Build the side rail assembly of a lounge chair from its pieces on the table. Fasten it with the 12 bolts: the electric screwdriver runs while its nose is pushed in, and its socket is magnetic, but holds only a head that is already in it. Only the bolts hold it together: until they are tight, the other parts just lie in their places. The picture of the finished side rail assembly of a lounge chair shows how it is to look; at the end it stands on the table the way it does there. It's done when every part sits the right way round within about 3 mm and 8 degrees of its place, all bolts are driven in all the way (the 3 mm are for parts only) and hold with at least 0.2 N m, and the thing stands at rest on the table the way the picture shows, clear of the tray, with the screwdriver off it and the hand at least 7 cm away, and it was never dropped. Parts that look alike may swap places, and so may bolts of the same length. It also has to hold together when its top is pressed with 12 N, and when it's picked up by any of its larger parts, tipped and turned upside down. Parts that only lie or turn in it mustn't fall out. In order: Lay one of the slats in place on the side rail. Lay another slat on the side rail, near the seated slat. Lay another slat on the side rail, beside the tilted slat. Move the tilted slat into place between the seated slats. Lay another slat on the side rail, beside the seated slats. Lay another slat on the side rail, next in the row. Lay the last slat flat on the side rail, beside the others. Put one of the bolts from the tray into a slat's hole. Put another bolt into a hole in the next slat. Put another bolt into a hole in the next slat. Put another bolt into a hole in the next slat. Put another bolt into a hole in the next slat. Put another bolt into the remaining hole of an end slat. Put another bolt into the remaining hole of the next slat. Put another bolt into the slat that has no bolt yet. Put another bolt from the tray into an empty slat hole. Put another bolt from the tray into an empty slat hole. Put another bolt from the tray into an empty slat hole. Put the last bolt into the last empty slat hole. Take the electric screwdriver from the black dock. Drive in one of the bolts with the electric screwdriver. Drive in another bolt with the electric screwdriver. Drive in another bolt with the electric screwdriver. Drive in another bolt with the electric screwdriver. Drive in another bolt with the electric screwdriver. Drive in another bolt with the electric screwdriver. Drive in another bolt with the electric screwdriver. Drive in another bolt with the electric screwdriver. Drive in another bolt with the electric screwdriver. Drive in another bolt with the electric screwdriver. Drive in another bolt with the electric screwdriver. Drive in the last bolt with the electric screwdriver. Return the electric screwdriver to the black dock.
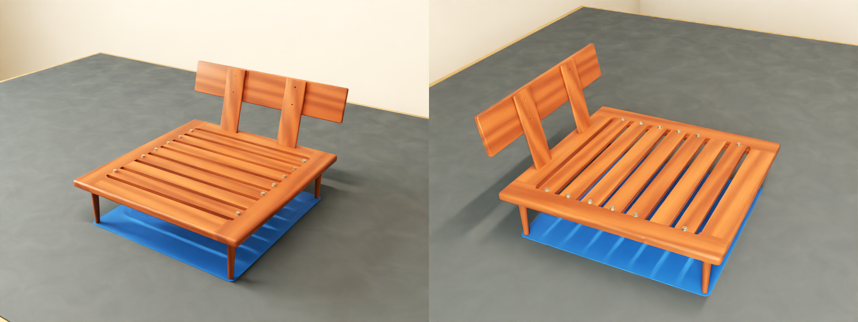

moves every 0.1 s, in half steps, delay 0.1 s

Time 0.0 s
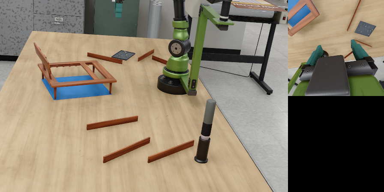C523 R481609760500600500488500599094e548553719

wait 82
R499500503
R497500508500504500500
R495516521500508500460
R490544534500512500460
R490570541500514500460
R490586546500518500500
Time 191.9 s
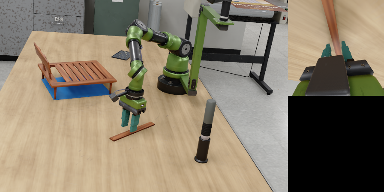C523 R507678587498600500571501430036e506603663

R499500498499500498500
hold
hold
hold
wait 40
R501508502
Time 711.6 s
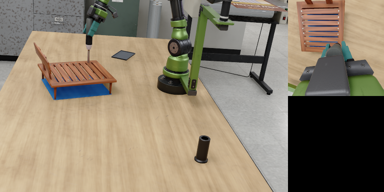C523 R448628723464590474440500580036e542554725

hold
hold
hold
R501508502
hold
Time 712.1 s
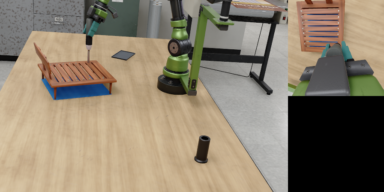C523 R449628723464590474440500580036e542554725

R501510502
hold
hold
hold
hold
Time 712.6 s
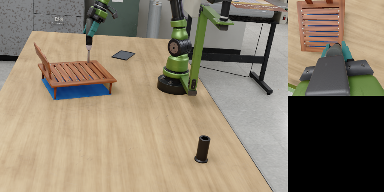C523 R449628723464589473440500580036e542554725

R500508500
hold
R500510500
hold
hold
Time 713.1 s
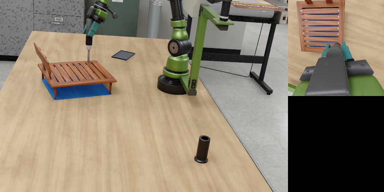C523 R449628723464590474440500580036e542554725

hold
hold
hold
hold
hold
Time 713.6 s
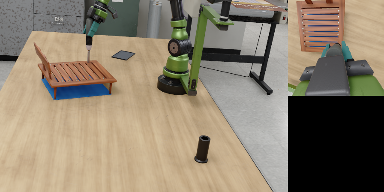C523 R449628723464590474440500580036e542554725

hold
hold
hold
hold
hold
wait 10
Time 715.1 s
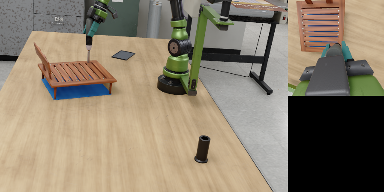C523 R449628723464590474440500580036e542554725

hold
hold
hold
hold
hold
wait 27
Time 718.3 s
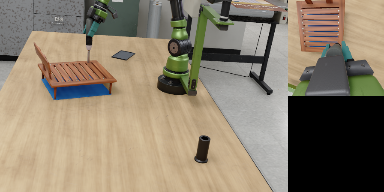C523 R449628723464590474440500580036e542554725

hold
hold
hold
hold
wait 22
R500502500
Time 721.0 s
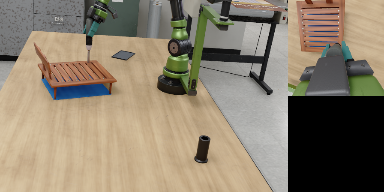C523 R449628723464590474440500580036e542554725

R500488500
R500476500
R500464500500496500500
R501460488500490500500
R504470469500482500500
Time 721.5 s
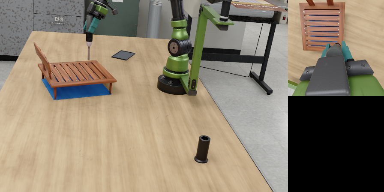C523 R449622722465590472438500578036e543554724

R511482447500474500500
R517492433500468500500
R523498426500466500500
R526498428500464500500
R530498435500464500500
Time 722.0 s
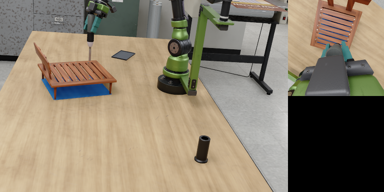C523 R454620705475590464418500557036e544553721

R532498439498464501500
R531496442498464501500
R531494442500464500500
R534494438500464500500
R536496439500466500500
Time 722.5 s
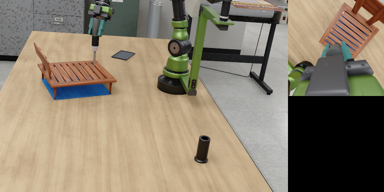C523 R462619688488590457403499526036e545553718

R540494442500466500500
R542492442500464500500
R541496448500468500500
R535504458499474498500
R526510471499480498500
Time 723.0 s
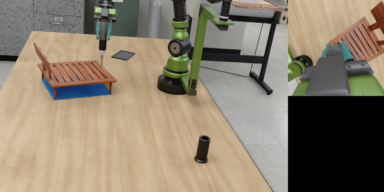C523 R473619673501590456400499496036e546552715

R515512486500486500500
R506510495498492501500
hold
hold
hold
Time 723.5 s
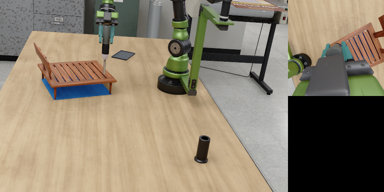C523 R475621671504589455401499489036e546553716

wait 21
R499502503
R496508509
R494514514
R495518512
R498516505
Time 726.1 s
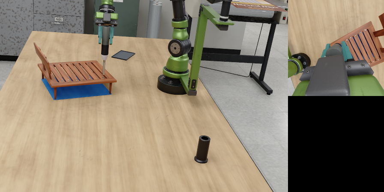C523 R474624673504589455401499489036e544553717

R500510500
R500506500
R498506501
R498506501
R498510501
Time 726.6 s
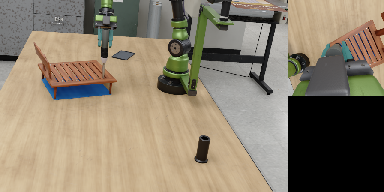C523 R474626674505589455401500489036e543553717

R500512500
hold
hold
R503504501
R504500500
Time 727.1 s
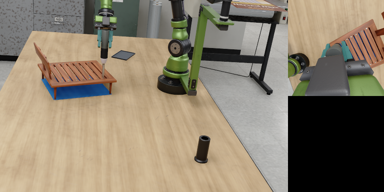C523 R474627674505589455401500489036e543553717

R504500500
R504500498
R504500498
R504500498
hold
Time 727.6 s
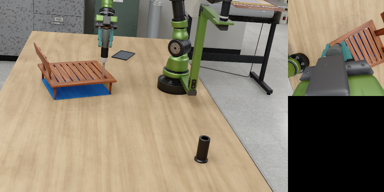C523 R474626674504590456401499489036e545553717

hold
hold
hold
hold
hold
hold
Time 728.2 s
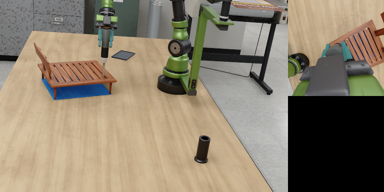C523 R474626673504590456401498489036e545553717

R500500500
R498500501
R496502502
R496504502
R496506502
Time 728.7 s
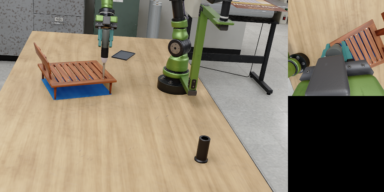C523 R474626673505589455401500489036e543553717

R497510504
R499510503
hold
R500502500
R503500501
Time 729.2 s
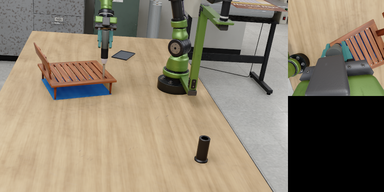C523 R474627674505589455401500489036e543553718

R503498501
R503496501503500501500
R503496501
R503496501
hold
